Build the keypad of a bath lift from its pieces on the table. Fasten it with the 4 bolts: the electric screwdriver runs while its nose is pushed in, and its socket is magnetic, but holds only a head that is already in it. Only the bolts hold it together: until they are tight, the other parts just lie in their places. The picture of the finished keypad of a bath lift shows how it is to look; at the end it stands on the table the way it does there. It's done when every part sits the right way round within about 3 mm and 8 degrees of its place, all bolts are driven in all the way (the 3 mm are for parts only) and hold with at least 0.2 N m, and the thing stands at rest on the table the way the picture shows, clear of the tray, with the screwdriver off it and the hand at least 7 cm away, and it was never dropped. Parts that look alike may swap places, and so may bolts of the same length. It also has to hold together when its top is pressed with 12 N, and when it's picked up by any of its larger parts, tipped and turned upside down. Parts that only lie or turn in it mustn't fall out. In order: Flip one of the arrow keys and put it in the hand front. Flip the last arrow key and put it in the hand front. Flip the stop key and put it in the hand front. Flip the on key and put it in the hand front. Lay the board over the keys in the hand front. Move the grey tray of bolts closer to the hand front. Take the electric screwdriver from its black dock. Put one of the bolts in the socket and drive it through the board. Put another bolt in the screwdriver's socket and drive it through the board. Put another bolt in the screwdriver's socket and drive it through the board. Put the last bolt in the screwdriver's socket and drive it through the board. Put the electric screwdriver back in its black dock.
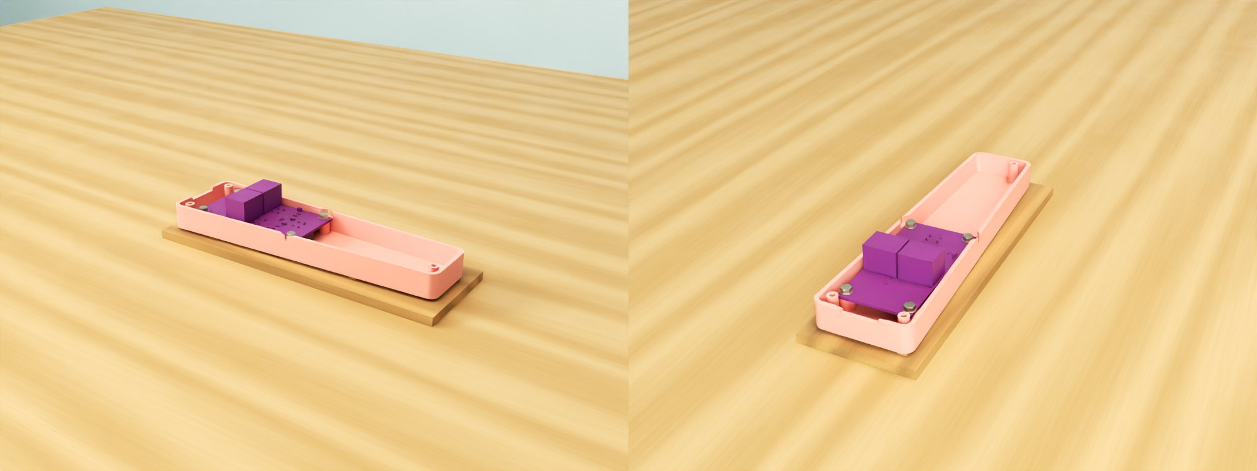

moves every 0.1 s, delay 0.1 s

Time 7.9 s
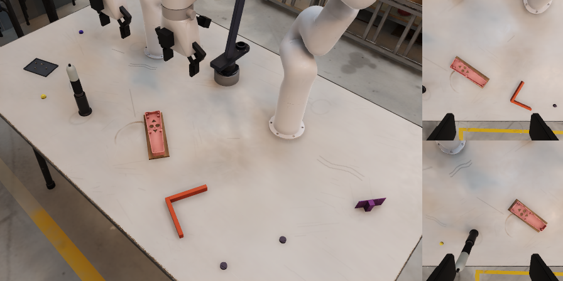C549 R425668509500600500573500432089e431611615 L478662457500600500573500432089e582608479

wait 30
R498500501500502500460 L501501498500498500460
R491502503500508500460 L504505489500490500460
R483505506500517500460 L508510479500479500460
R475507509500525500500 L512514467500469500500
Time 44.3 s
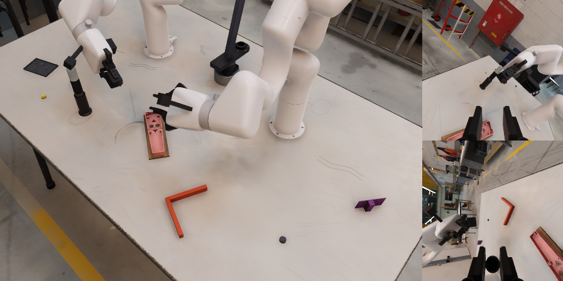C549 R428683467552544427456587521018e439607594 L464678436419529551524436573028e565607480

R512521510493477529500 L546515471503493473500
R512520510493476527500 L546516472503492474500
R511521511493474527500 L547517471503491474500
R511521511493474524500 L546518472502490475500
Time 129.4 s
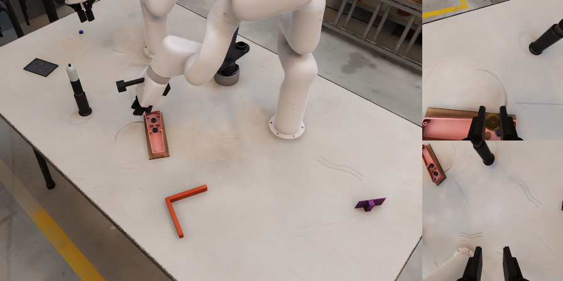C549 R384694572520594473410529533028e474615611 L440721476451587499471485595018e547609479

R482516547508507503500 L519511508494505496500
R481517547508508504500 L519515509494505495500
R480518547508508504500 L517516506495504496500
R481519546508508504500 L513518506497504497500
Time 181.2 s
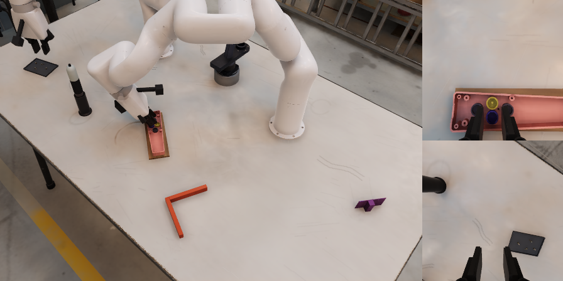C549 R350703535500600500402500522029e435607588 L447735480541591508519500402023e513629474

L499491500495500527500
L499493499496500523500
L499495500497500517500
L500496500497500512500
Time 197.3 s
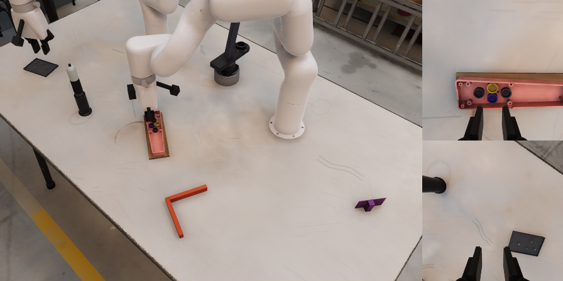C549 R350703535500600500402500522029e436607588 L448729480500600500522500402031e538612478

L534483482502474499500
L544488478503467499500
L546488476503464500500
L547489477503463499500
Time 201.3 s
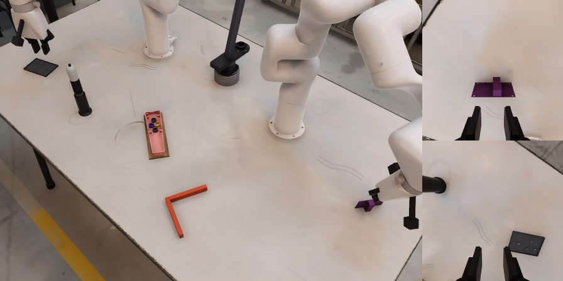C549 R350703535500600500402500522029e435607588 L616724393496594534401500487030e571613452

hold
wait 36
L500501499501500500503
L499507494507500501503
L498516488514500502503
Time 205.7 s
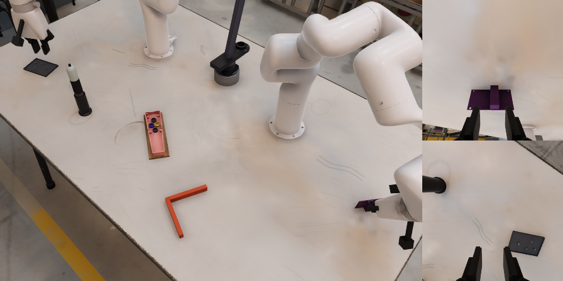C549 R350703535500600500402500522029e435607588 L615732388493584554401501487033e571625432

L501517507505499500505
L498514508
L498510508
L500508507
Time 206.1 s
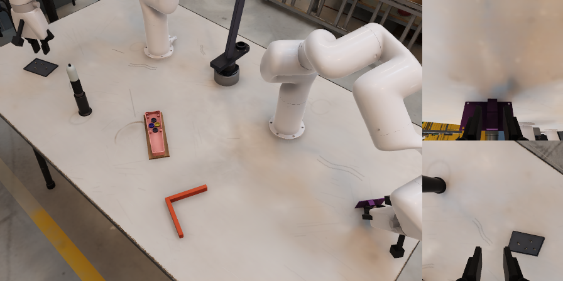C549 R350703535500600500402500522029e435607588 L614740390492578562401501487028e571631426

L500504504
L500501501
L500500500
L500500500500500500481
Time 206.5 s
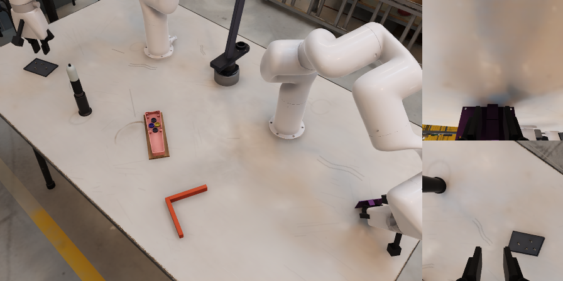C549 R350703535500600500402500522029e435607588 L614742392493578562401501487028e571631426

hold
L500500500
hold
hold
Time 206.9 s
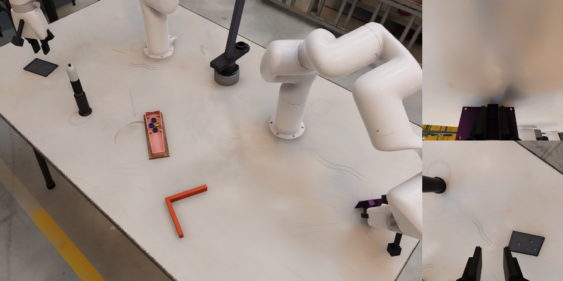C549 R350703535500600500402500522029e435607588 L614742392492578562401501487015e571631426

hold
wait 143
R498501502500498500540 L500496500
R494503507500490500540 L499485500499500501500
R488507515500481500540 L494474500498501501500
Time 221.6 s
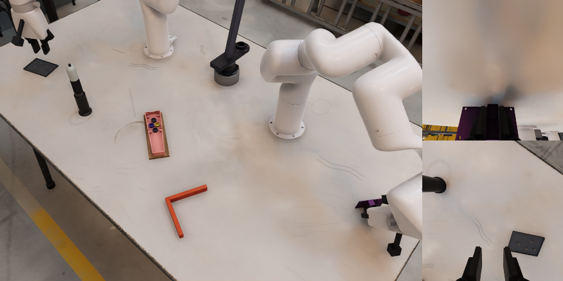C549 R349703535500600500402500521029e435607588 L614741392492578562401501487015e571631426

R482510522500472500540 L480469500494501501500
R479514526500466500540 L463472500491502501500
R479516526500464500535 L454480500489502501500
R478518528500463500500 L449488501488502502500
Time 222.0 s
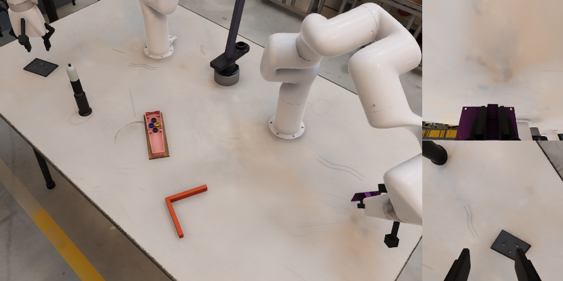C549 R343707543500600500401500484063e432608587 L606730392492583555401498489015e569621437

R478520527500463500500 L449491501487502503500
R478521528500463500500 L448489498485503503500
R480522526500464501500 L450490500486502502500
R480522525500466501500 L448491501487503502500
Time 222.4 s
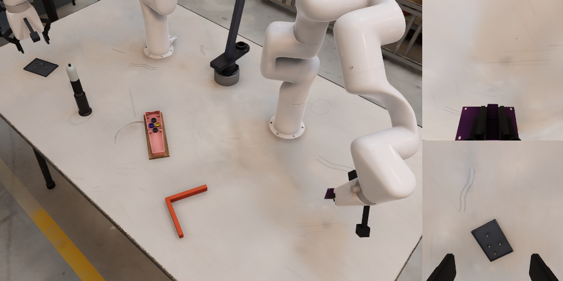C549 R334715554501600500423501436089e426610584 L585725392491591539400493493015e566611454

R484522522500472500500 L450491502488503501500
R487519517500478500500 L448491504488505502500
R493518509500487501500 L449492507490506502500
R496515502500495501500 L451492510492506502500
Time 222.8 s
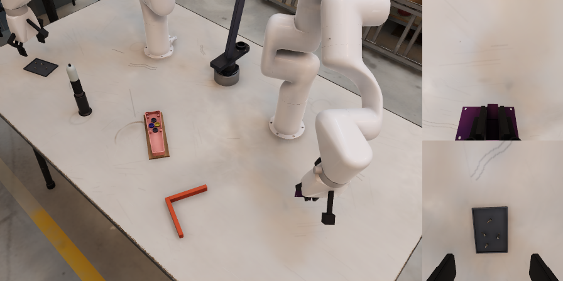C549 R327724564501600500457500410089e418613582 L563722393490597523400490500015e567607471

R500509500 L451493514493507501500
L451493516493508501500
L450495518494510501500
L453495517495509501500
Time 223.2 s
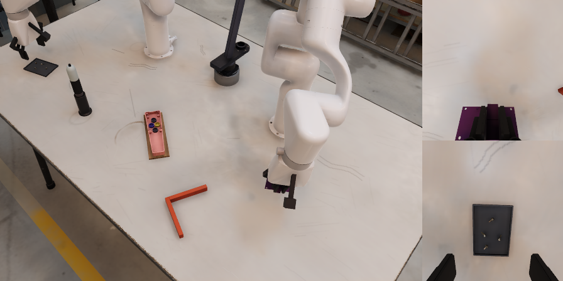C549 R326728565500600500461500408089e416614581 L542719399491599513401489512015e569607482

L451495519496510502500
L452495521496511502500
L453497524496512503500
L455498526496512504500
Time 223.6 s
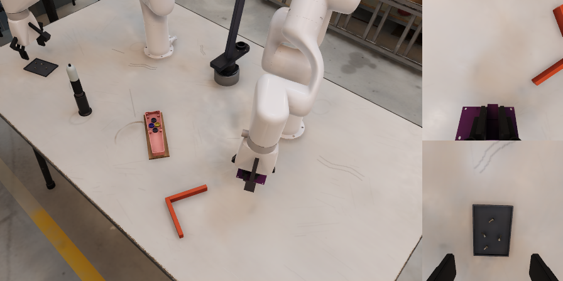C549 R326728565500600500461500408089e416614581 L522717407491599508404489527015e570607487

L456500529496513504500
L459500530497513505500
L458499531497514506500
L457499532497514506500
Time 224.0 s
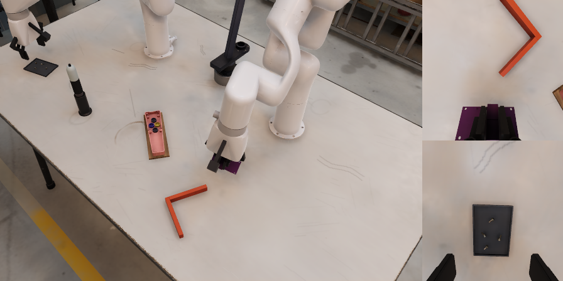C549 R326728565500600500461500408089e416614581 L504716419486599504412486545015e572607489

L458501533496514506500
L461503534496514507500
L462503536494515509500
L464503537493515511500
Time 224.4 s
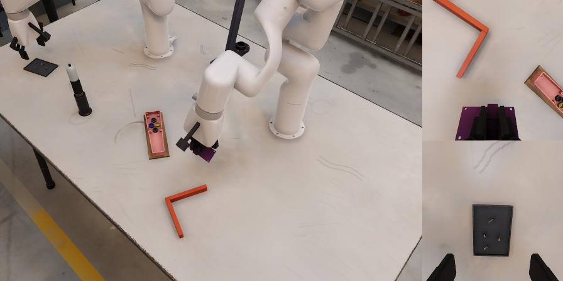C549 R326728565500600500461500408089e416614581 L484717435477597502426481565015e572607488

L466504538492515512500
L468505539491515512500
L470505540490514513500
L474505537490512513500
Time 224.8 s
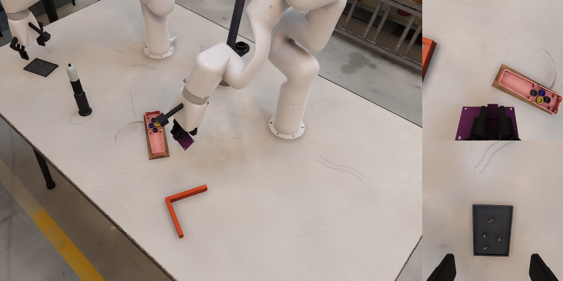C549 R326728565500600500461500408089e416614581 L471718450464593498444480580015e571607487

L479505531491510511500
L482504527492509510500
L486504522492507508500
L488503518492506506500e479501488
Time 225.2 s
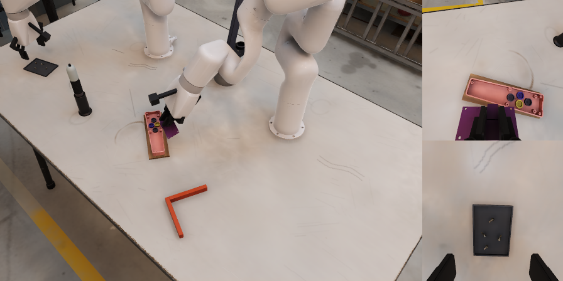C549 R326728565500600500461500408089e416614581 L462720464448585494461482590015e565607482

L487502518493506506500
L484501523492507508500
L480501531490509510500
L480508533490509509500
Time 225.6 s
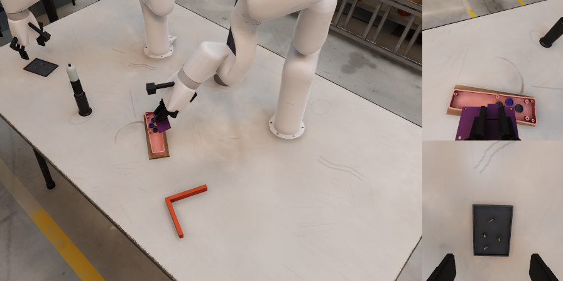C549 R326728565500600500461500408089e416614581 L456721471440579489470490595015e556607481

L484516527492507508500e456514529
L491522519494505505500
L497523509497503503500
L499516503
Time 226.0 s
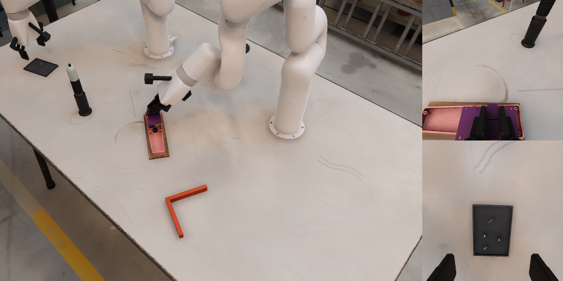C549 R326728565500600500461500408089e416614581 L450727482431571486480500598015e539612492

hold
hold
hold
hold
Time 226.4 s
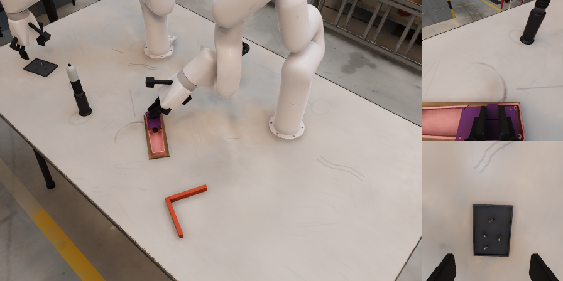C549 R326728565500600500461500408089e416614581 L450731483430570487481500598015e534615494

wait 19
L500502500
L499506501500499501500
L499508501
L499508501
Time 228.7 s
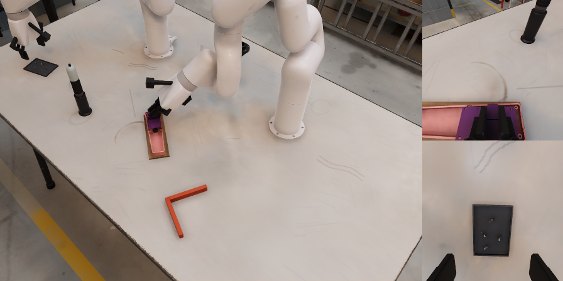C549 R326728565500600500461500408089e416614581 L449732483429569486481499598015e531617495

L500506500
L501506501
L500504500
L500502500
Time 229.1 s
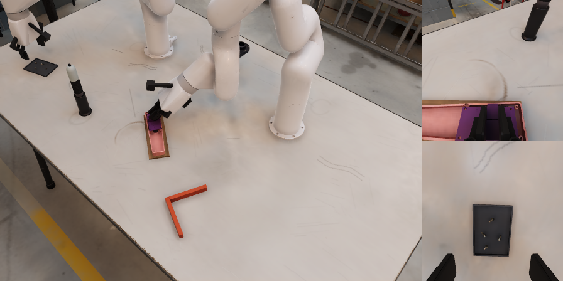C549 R326728565500600500461500408089e416614581 L449735484429569486480500598015e529618496

L500502500
L500501500
L499501500
L498500500499500501500
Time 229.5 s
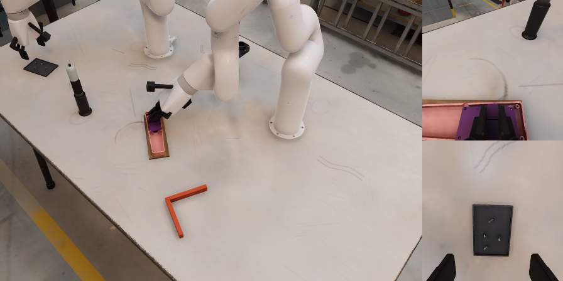C549 R326728565500600500461500408089e416614581 L449736484429569486480500598015e528619496

L499501500499500502500
L500500500499500504500
L501501500499500504500
L501501500499500504500
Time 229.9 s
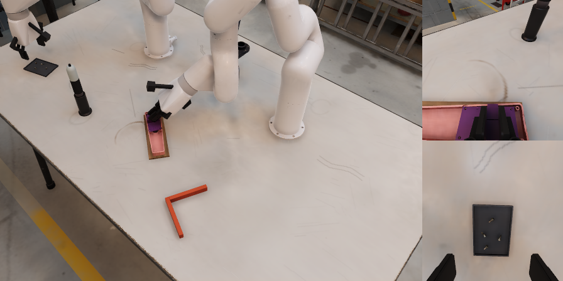C549 R326728565500600500461500408089e416614581 L449736484427567485480500598015e526620497

L500501500500500504500
L501501500500500504500
L501501500499500503500
L501501500499500503500
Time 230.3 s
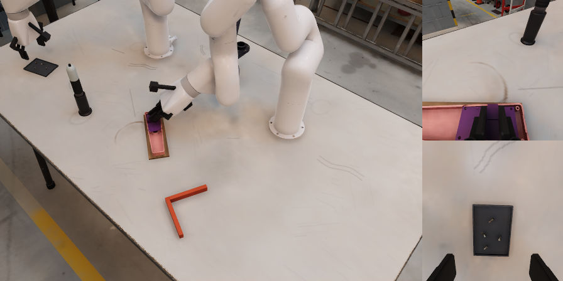C549 R326728565500600500461500408089e416614581 L449736484424563485480500598015e522623499

L500501501499500504500
L501502500499500504500
L500501501499500504500
L500500500
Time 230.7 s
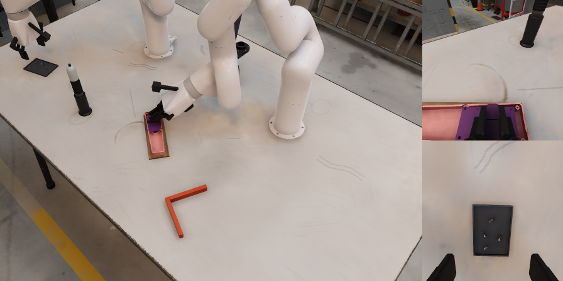C549 R326728565500600500461500408089e416614581 L450737484421559484480500598015e519627501

hold
hold
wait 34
L500500500500500500515
L500500500500500500509
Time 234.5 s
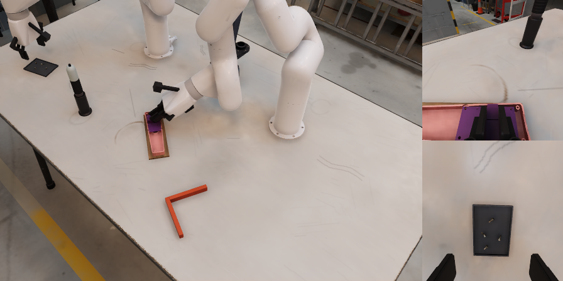C549 R326728565500600500461500408089e416614581 L450737484420557484480500598015e518628502

hold
hold
hold
hold
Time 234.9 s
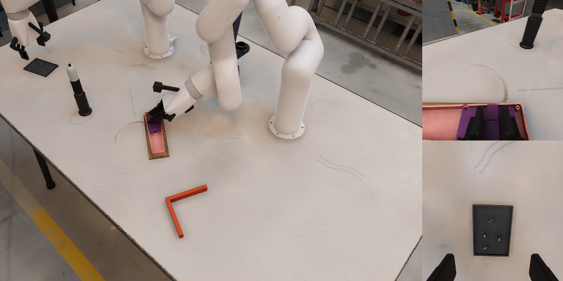C549 R326728565500600500461500408089e416614581 L450737484420557484480500598024e518628502

L500493500
L500481499
L495470492501500498504
L489466482502500494500
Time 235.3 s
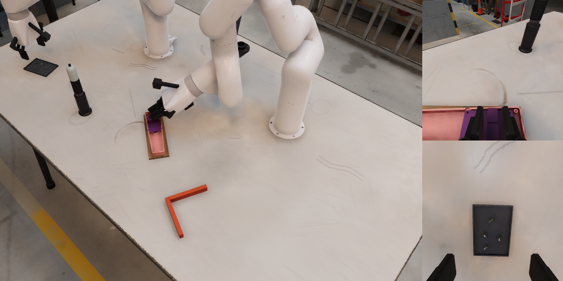C549 R326728565500600500461500408089e416614581 L450732484420557484481500598024e521625500

L481468472503499490500
L477475465504499487500
L477480460504499485500
L482483459505499484500
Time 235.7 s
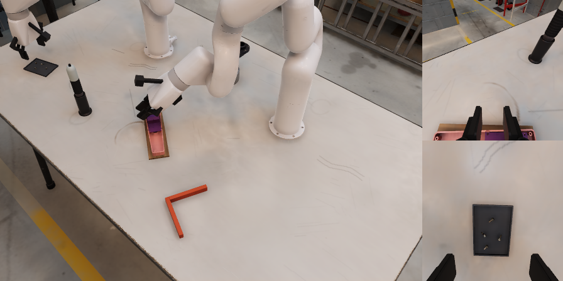C549 R326728565500600500461500408089e416614581 L441720471429569486479499598028e538612487

L486481456505499484500
L494483454505498482500
L501483456505498481500
L509482458506499481500
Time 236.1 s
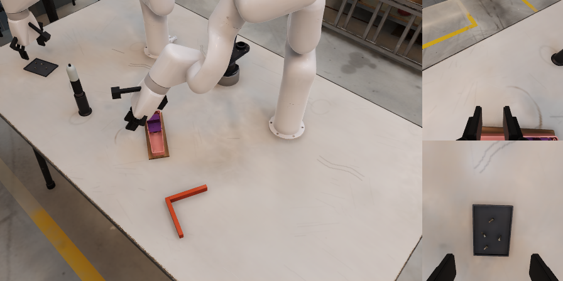C549 R326728565500600500461500408089e416614581 L436713453447584489476498597028e547609479

L521485459506498480500
L530487463505498480500
L537490467505498480500
L544494469504498481500
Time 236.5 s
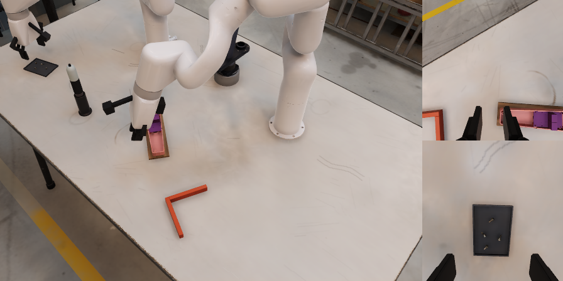C549 R326728565500600500461500408089e416614581 L445707436472596494474498596028e551608476

L544496475504498484500
L540497482503498487500
L534497486502499489500
L527499490502499491500
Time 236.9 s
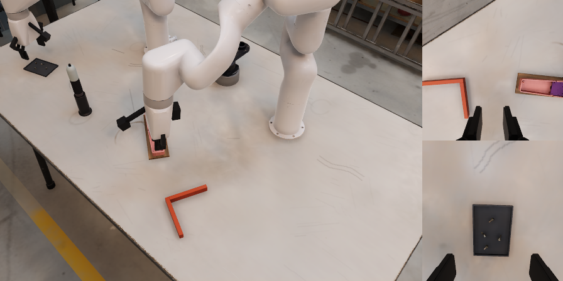C549 R326728565500600500461500408089e416614581 L463704426493600499471499596028e555608474

L516500495501500494500
L507500497
hold
hold
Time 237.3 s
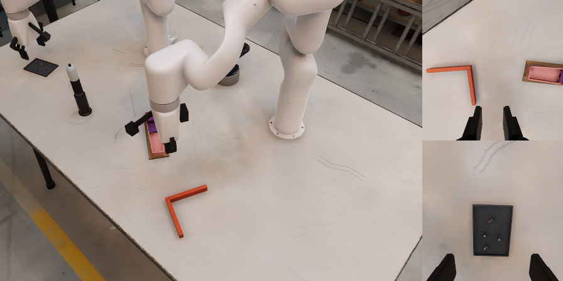C549 R326728565500600500461500408089e416614581 L469704424499600500471500596028e556608474

hold
hold
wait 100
R500508500
R500519501500501500500
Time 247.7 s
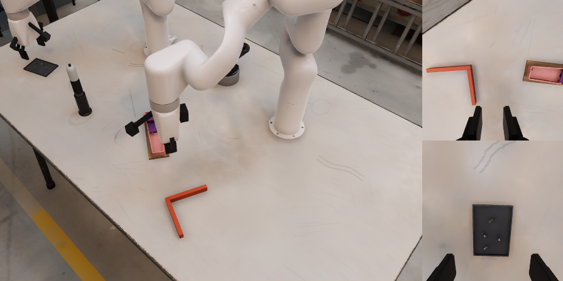C549 R326728565500600500461500408089e416614581 L468704424500600500470500596028e556608474

R502528501500502500500
R501527501500503500500
R500525501
R501523500500501500500
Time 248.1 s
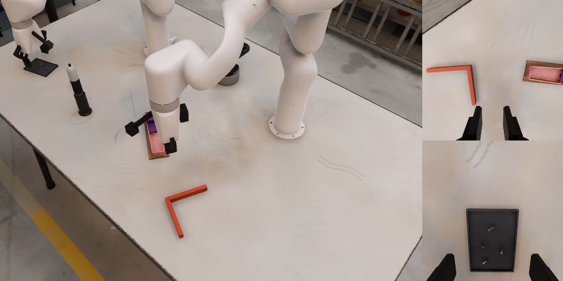C549 R326739565501600500458500409089e411616578 L468704424500600500470500596028e556608474

R500517499
R500513499
R500509501
hold
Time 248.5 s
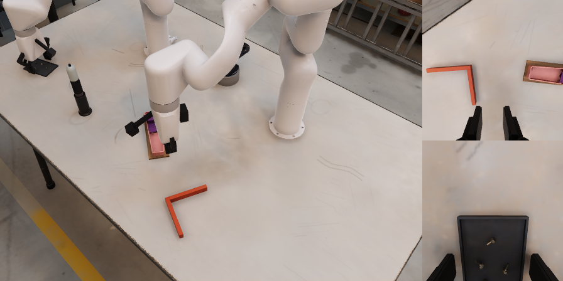C549 R326746565501600500458500409089e407619576 L468704424500600500470500596028e556608474

hold
R501500500500500500479
hold
R500500500
hold
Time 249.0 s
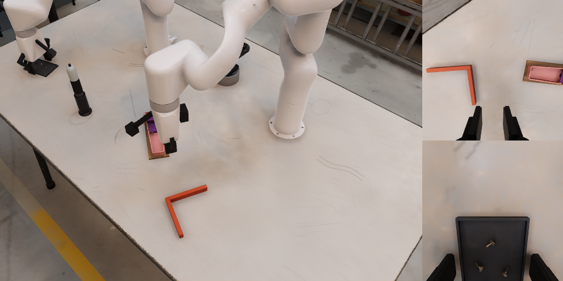C549 R326747565500600500458500409088e406619576 L468704424500600500470500596028e556608474

hold
hold
hold
hold
